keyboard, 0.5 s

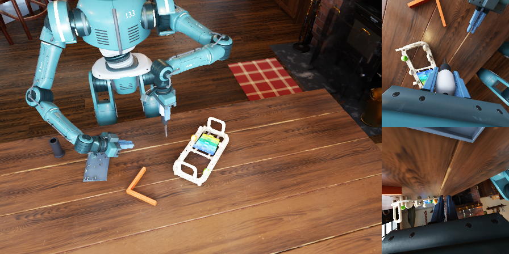R -244 1013 857, 73 52 44, -53 1 85, 7. L -86 829 864, 1 100 0, -55 0 83, 34. Base. Camera 1074, 2 72 69, 100 -2 0

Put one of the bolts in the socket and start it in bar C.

R> a37 f7 s14 k28 q35 j23 L> d119 r8 s13 e1 x34
